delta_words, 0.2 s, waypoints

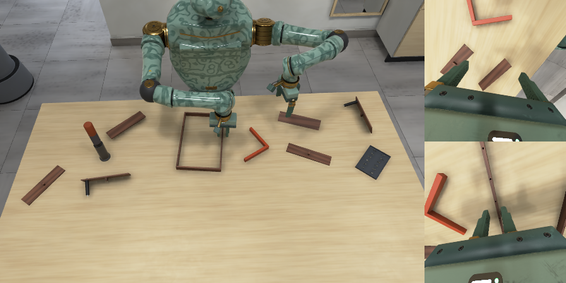R 32 1119 830, 1 100 0, -100 1 6, 26. L 289 1008 903, 0 100 1, -22 -1 98, 110. Base. Camera 1190, -1 82 58, 100 1 0

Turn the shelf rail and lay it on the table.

R left 1 down 20 away 2 L right 0 tipaway 0
